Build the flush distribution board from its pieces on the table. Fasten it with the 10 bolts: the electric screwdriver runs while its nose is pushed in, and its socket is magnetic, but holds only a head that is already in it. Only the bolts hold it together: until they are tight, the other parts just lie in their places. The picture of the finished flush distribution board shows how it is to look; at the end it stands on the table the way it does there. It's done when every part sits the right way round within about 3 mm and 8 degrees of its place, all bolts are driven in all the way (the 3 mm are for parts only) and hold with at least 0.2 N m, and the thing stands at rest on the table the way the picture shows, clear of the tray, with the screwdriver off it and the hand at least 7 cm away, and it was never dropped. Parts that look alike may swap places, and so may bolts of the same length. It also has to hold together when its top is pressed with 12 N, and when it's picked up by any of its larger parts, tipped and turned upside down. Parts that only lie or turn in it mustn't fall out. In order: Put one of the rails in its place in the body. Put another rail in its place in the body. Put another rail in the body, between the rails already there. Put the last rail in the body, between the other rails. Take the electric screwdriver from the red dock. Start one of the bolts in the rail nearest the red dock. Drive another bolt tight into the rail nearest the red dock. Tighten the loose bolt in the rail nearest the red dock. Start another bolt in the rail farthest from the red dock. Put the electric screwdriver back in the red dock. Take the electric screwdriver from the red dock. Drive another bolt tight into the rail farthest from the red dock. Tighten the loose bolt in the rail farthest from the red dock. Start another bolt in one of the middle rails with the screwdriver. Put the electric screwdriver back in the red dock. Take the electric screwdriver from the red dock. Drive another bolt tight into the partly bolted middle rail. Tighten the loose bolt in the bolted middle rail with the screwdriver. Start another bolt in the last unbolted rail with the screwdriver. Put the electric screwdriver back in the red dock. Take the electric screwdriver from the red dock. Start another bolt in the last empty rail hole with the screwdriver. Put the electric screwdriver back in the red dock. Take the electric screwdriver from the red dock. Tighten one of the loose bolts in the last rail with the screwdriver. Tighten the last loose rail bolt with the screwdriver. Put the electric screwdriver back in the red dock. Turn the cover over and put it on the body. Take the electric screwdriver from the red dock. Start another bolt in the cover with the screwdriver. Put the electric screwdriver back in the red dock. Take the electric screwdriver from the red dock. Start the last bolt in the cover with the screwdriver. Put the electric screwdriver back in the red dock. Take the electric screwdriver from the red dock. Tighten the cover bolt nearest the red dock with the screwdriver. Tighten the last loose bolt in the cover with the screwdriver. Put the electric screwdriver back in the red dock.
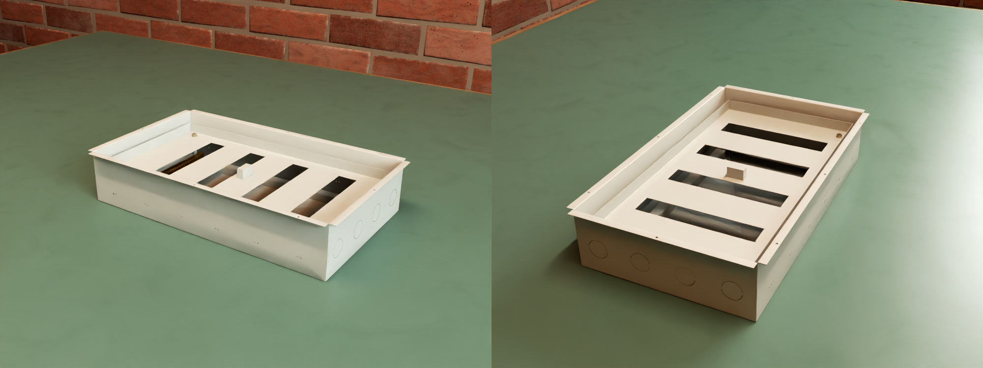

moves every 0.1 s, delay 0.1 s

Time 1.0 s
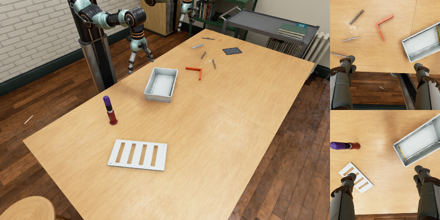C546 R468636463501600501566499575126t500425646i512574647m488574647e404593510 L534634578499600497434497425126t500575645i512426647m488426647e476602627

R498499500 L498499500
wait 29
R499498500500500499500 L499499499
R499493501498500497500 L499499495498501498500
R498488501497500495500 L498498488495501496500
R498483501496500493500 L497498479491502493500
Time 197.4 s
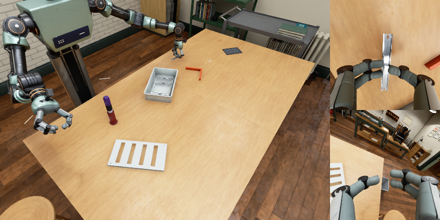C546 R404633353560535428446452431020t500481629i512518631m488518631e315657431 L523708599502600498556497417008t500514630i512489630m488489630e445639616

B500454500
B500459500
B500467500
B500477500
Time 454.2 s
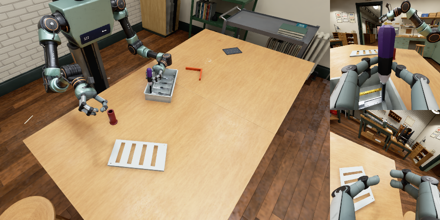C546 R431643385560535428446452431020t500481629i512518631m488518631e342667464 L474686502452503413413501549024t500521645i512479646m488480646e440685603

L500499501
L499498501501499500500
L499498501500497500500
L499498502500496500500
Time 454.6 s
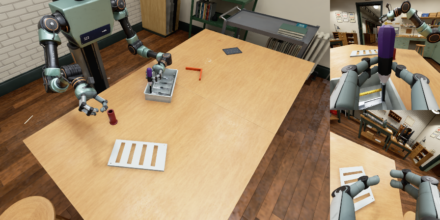C546 R431643385560535428446452431020t500481629i512518631m488518631e342667464 L474685502452503412412501548024t500521645i512479646m488480646e440685603

L499498502500496500500
hold
L499498500500500500500
L499497500500502500500
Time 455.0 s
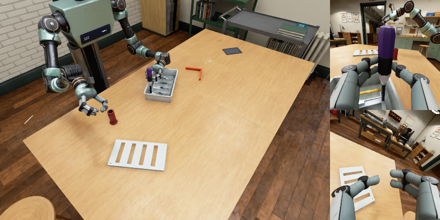C546 R431643385560535428446452431020t500481629i512518631m488518631e342667464 L474685502456503410410501544024t500521645i512479646m488479646e438686605

L500497500500503500500
L500496500499503500500
L499495501
L499494501
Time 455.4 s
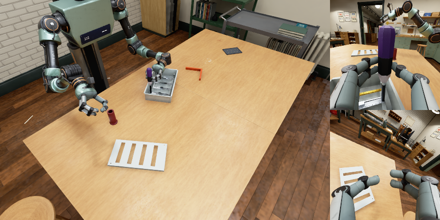C546 R431643385560535428446452431020t500481629i512518631m488518631e342667464 L474685502453504412412501547024t500521645i512479646m488479646e439685604

L499496501
hold
L500498500
hold
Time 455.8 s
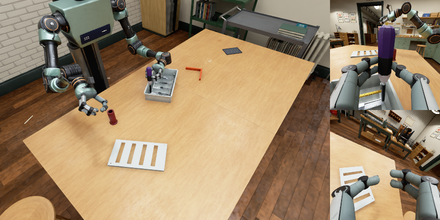C546 R431643385560535428446452431020t500481629i512518631m488518631e342667464 L474684502453503412412501547024t500521645i512479646m488480646e439685604

hold
hold
hold
hold
hold
Lm500519493
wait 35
L500497501
L502494501
L508492500500501500500
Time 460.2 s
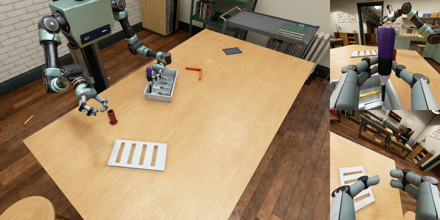C546 R431643385560535428446452431020t500481629i512518631m488518631e342667464 L474684501453503412412501547024t500521645i512479646m488480646e440685604

L515493498
L523495496500500500500
L530496495
L535497495
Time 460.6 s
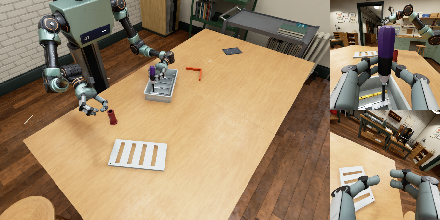C546 R431643385560535428446452431020t500481629i512518631m488518631e342667464 L481681500452503412412501548024t500521645i512479646m488480646e446682601

L536498494
L534498494
L532498495
L523500497
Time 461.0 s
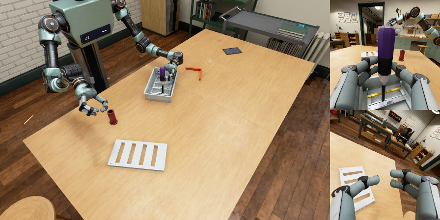C546 R431643385560535428446452431020t500481629i512518631m488518631e342667464 L497681497452503412412501548024t500521645i512479646m488480646e458675594

L515501498
L508502500
L503502501
hold
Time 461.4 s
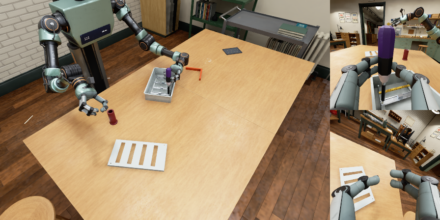C546 R431643385560535428446452431020t500481629i512518631m488518631e342667464 L505682496452503412412501548024t500521645i512479646m488480646e465668589

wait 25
Lt500478491
hold
hold
hold
hold
hold
hold
hold
hold
hold
hold
hold
L499499501
L499501501
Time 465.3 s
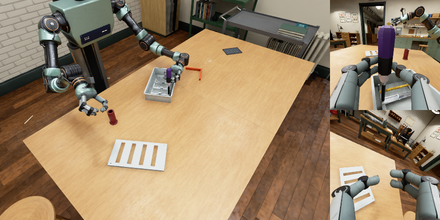C546 R431643385560535428446452431020t500481629i512518631m488518631e342667464 L505683496452503412412501548024t500521645i512479646m488480646e465668589

L499501501
L499501501
L499501501
L499502501
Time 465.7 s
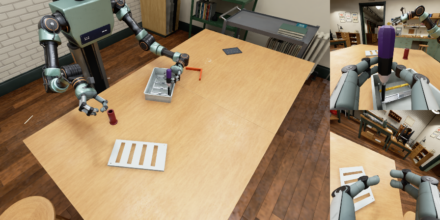C546 R431643385560535428446452431020t500481629i512518631m488518631e342667464 L505684496452503412412501548024t500521645i512479646m488480646e465668589

L499502501
L499504501
L500506502
L500506502
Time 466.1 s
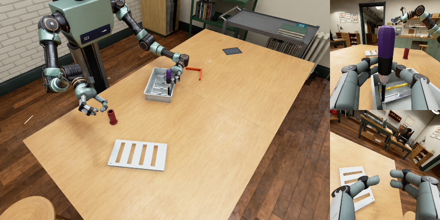C546 R431643385560535428446452431020t500481629i512518631m488518631e342667464 L505685496452503412412501548024t500521645i512479646m488480646e465668588

hold
hold
L499503501
hold
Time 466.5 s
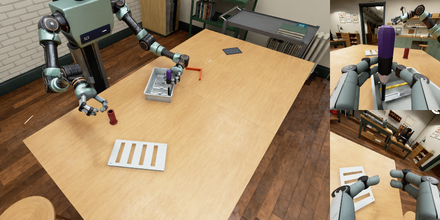C546 R431643385560535428446452431020t500481629i512518631m488518631e342667464 L505686496452503412412501548024t500521645i512479646m488480646e466668588

hold
L499504502
hold
hold
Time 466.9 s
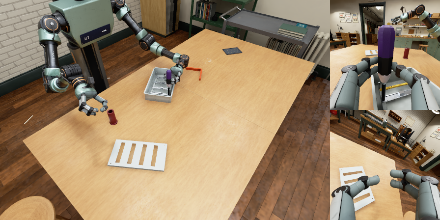C546 R431643385560535428446452431020t500481629i512518631m488518631e342667464 L505686496452503412412501548024t500521645i512479646m488480646e466668588

hold
hold
hold
hold
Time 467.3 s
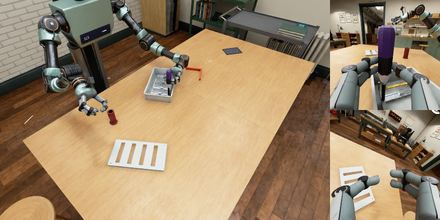C546 R431643385560535428446452431020t500481629i512518631m488518631e342667464 L505686496452503412412501548024t500521645i512479646m488480646e465668588

hold
Lt500475489i500515496m500516495
Lt500475489
Li500517494m500518493
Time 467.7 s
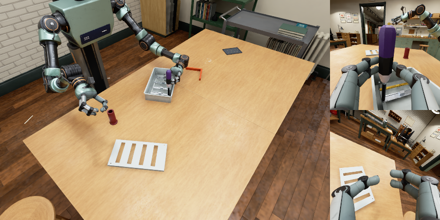C546 R431643385560535428446452431020t500481629i512518631m488518631e342667464 L505686496453503412412501547024t500522646i512480646m488480646e465668588

hold
hold
Lt500477490
hold
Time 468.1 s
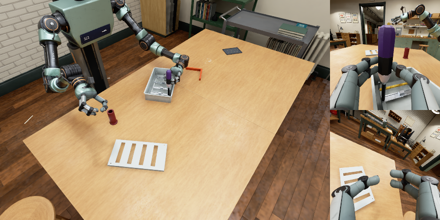C546 R431643385560535428446452431020t500481629i512518631m488518631e342667464 L505686496452503412412501548024t500521645i512480646m488480646e465668588

hold
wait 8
L499501502
L499499501
L499498501501498500500
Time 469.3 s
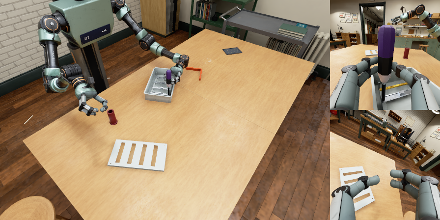C546 R431643385560535428446452431020t500481629i512518631m488518631e342667464 L505686496452503412412501548024t500521645i512480646m488480646e465668588

L498498502501496500500
L498499502500496500500
L499498501500497500500
L499498501500499500500
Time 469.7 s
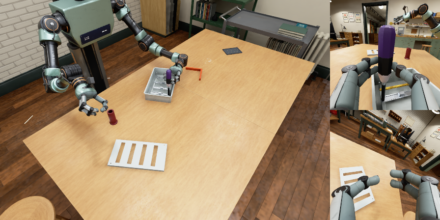C546 R431643385560535428446452431020t500481629i512518631m488518631e342667464 L505685496456504410410501544024t500521645i512480646m488480646e463671591

L499497501500501500500
L499497500500503500500
L499496500499503500500
L499495500499502500500
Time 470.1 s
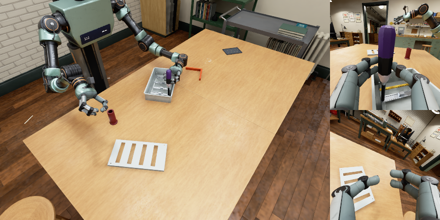C546 R431643385560535428446452431020t500481629i512518631m488518631e342667464 L505685496455504411411501545024t500521645i512480646m488480646e463670590

L499494501500501500500
L499494501
L499494501
hold
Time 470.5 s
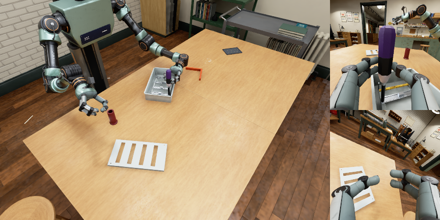C546 R431643385560535428446452431020t500481629i512518631m488518631e342667464 L505685495454504411411501546024t500521645i512480646m488480646e464669590

hold
hold
hold
hold
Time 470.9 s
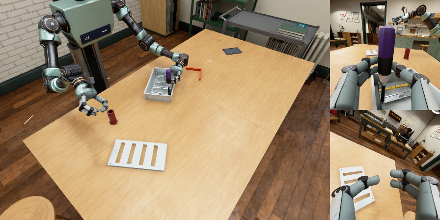C546 R431643385560535428446452431020t500481629i512518631m488518631e342667464 L505684495454504411411501546024t500521645i512480646m488480646e464669590

hold
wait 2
L499498501
hold
L498499501
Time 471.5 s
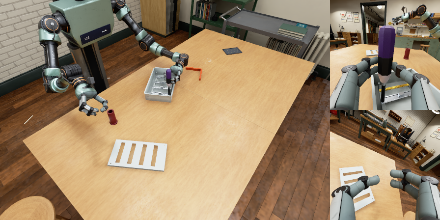C546 R431643385560535428446452431020t500481629i512518631m488518631e342667464 L505684495454504411411501546024t500521645i512480646m488480646e464669590

L498499501
L498500501i500518493
L499500501
hold
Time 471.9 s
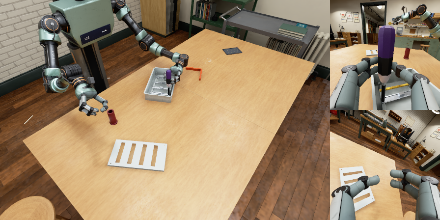C546 R431643385560535428446452431020t500481629i512518631m488518631e342667464 L505685495454504411411501546024t500521645i512480646m488480646e464669589

hold
hold
hold
hold
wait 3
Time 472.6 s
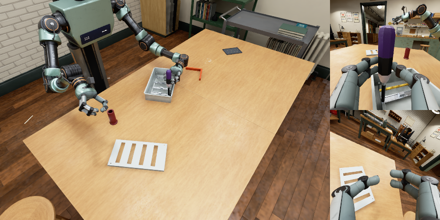C546 R431643385560535428446452431020t500481629i512518631m488518631e342667464 L505685495454504411411501546024t500521645i512480646m488480646e464669589

hold
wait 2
L499499501
hold
hold
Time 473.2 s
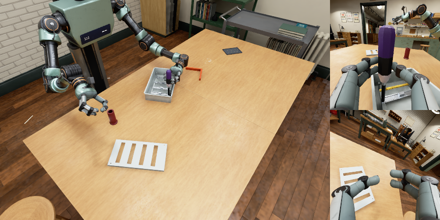C546 R431643385560535428446452431020t500481629i512518631m488518631e342667464 L505685495454504411411501546024t500521645i512480646m488480646e464669589

hold
hold
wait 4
L499499502500501500500
L499499502500502500500
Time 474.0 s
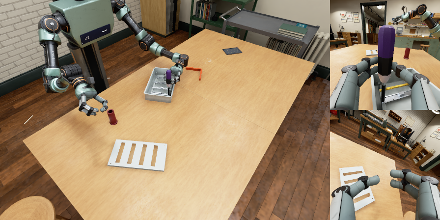C546 R431643385560535428446452431020t500481629i512518631m488518631e342667464 L505685495454504411411501546024t500521645i512480646m488480646e464669589

L500499502500504500500
L500499501500505500500
hold
L498499501500500500500
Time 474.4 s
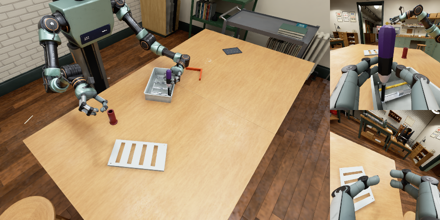C546 R431643385560535428446452431020t500481629i512518631m488518631e342667464 L505685496449503414414501551024t500521645i512480646m488480646e467666587

L498498501500498500500
L498497501500497500500
hold
L499495501500499500500
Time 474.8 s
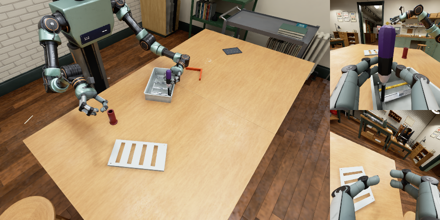C546 R431643385560535428446452431020t500481629i512518631m488518631e342667464 L505685496451504413413501549024t500521645i512480646m488480646e466667588

L499494501500499500500
L499494500499499500500
hold
hold
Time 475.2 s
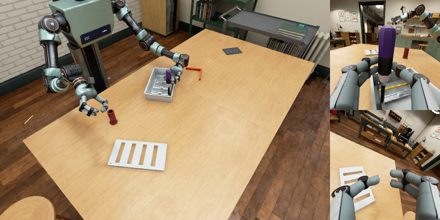C546 R431643385560535428446452431020t500481629i512518631m488518631e342667464 L505685495452504412412501548024t500521645i512480646m488480646e465668589

hold
L499496501
hold
hold
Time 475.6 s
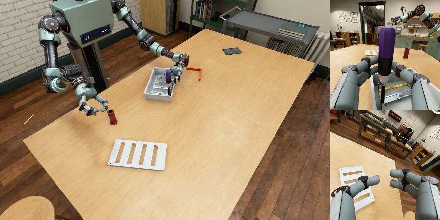C546 R431643385560535428446452431020t500481629i512518631m488518631e342667464 L505685495452504412412501548024t500521645i512480646m488480646e465668589

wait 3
L499498501
L499499501
L498499501
L498500501
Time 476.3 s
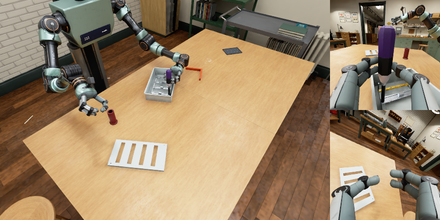C546 R431643385560535428446452431020t500481629i512518631m488518631e342667464 L505685495452503412412501548024t500521645i512480646m488480646e465668589

hold
L498499501
hold
hold
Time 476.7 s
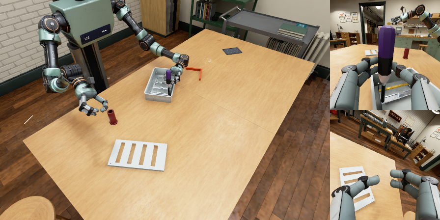C546 R431643385560535428446452431020t500481629i512518631m488518631e342667464 L505685495452503412412501548024t500521645i512480646m488480646e465668589

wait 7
L500499501
L501499502500498500500
L500499502500496500500
L499499502500495500500
hold
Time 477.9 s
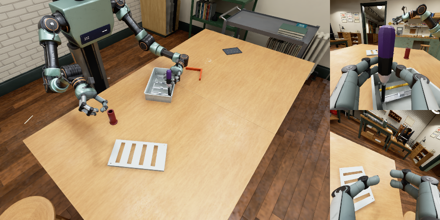C546 R431643385560535428446452431020t500481629i512518631m488518631e342667464 L505685496455503411411501545024t500521645i512480646m488480646e464669590

L499499501500500500500
L499498500500502500500
L499497499500503500500
L499496500
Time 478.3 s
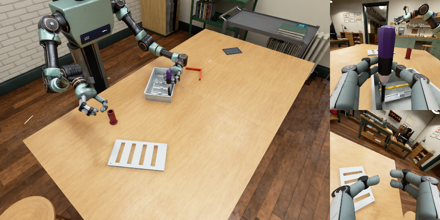C546 R431643385560535428446452431020t500481629i512518631m488518631e342667464 L505685496456504410410501544024t500521645i512480646m488480646e463670590

L499495501500501500500
L499494501
L499494500499501500500
hold
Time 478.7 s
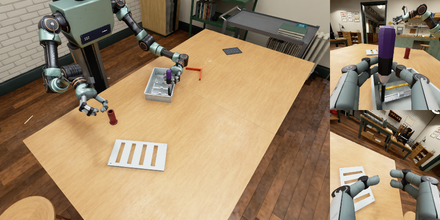C546 R431643385560535428446452431020t500481629i512518631m488518631e342667464 L505685495454504411411500546024t500521645i512480646m488480646e464669590

hold
L498498502
hold
hold
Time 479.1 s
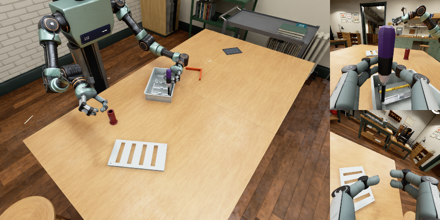C546 R431643385560535428446452431020t500481629i512518631m488518631e342667464 L505684495453503412412501547024t500521645i512480646m488480646e464669589

hold
hold
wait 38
L499497501
L499495501
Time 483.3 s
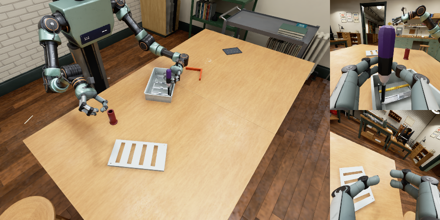C546 R431643385560535428446452431020t500481629i512518631m488518631e342667464 L505684495453503412412501547024t500521645i512480646m488480646e464669589

L499490501
L499481501
L500473500
L500467499500500499500
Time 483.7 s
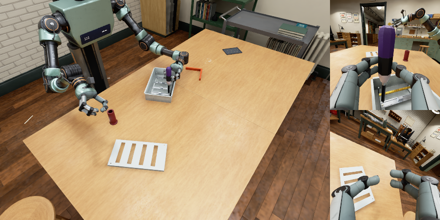C546 R431643385560535428446452431020t500481629i512518631m488518631e342667464 L505679495453503412412501547024t500521645i512480646m488480646e464669590

L500465498
L499471499
L499480501
L499488503
